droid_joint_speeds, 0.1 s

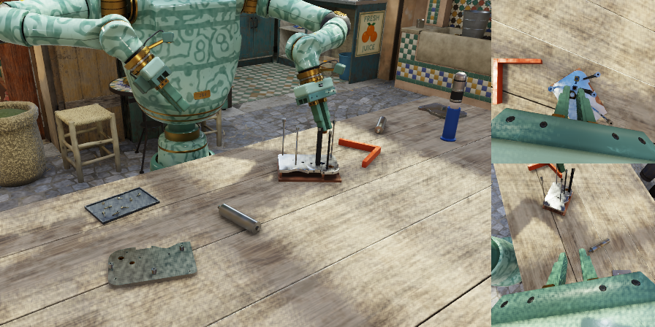R joints 85 77 -83 127 101 -54 -23, 457 -230 226, 38 52 -77, 92 -17 34, 24. L joints 81 31 -86 98 80 -98 109, 567 133 132, 41 6 -91, 15 -99 0, 14. Torso joints 306. Base. Camera 1383 -704 553, -74 53 -42, 58 82 0

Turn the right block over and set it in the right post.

[0.00, 0.00, 0.00, 0.00, 0.00, 0.00, 0.00, 0.78, -0.28, -0.08, -0.07, -0.23, -0.40, 0.32, -0.13, 1.00, 0.000, 0.000, 0.000, 0.00]
